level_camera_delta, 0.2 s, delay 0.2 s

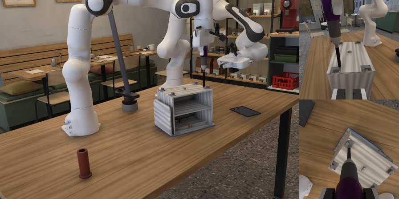R 251 206 1394, 0 100 0, -51 0 -86, 36. L 367 299 1484, -90 18 -40, -40 4 92, 9. Camera 1343, -2 30 96, 100 6 0

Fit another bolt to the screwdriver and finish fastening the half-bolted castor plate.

R500508500500500500490 L539526520460517457503
